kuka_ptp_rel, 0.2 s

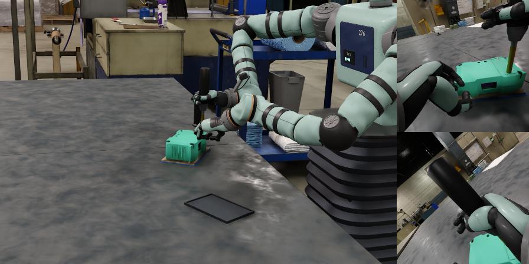R joints 71 64 -110 119 -14 -94 -112, 513 -192 180, 71 71 -2, 71 -71 -2, 0, tips 14 59 90, 18 36 102, 4 30 101. L joints 50 18 -58 89 35 -52 90, 495 -118 74, -3 -58 -81, -97 20 -10, 5, tips 14 -27 91, 15 -52 91, 5 -37 63. Torso joints 248. Base. Camera 944 1467 566, -25 -93 -27, -97 25 3

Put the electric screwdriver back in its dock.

L: GRIP(4.5)
